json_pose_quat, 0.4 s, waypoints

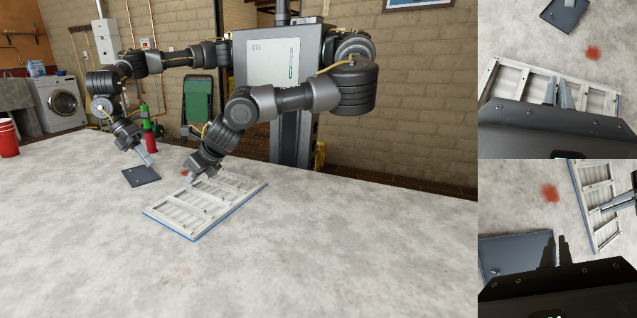R 577 -211 63, -15 57 -81, 19 82 55, 8. L 573 -29 49, 0 -64 -77, -100 0 0, 6. Base. Camera 1031 457 388, -75 -52 -40, -56 83 -3
{"right": {"position": [0.577, -0.211, 0.063], "rotation": [0.098, -0.070, -0.948, -0.295], "gripper": 0.008}, "left": {"position": [0.573, -0.029, 0.049], "rotation": [0.241, 0.663, -0.666, 0.244], "gripper": 0.006}, "base": [0.000, 0.000, 0.000]}

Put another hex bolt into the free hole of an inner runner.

{"right": {"position": [0.606, -0.228, 0.049], "rotation": [0.195, -0.384, -0.883, -0.183], "gripper": 0.009}, "left": {"rotation": [0.242, 0.663, -0.666, 0.244], "gripper": 0.000}}
